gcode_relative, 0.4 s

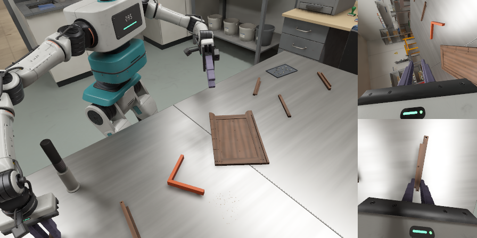R 282 -752 22, -1 0 -100, -68 -73 1, 19. L 562 -125 243, 40 -87 -27, -7 27 -96, 27. Base. Camera 803 -854 703, -37 68 -64, 91 42 -8

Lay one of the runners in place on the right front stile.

T1 G91 G1 X7.4 Y19.9 Z68.0 A9.0 B-3.7 C1.5 S0.0
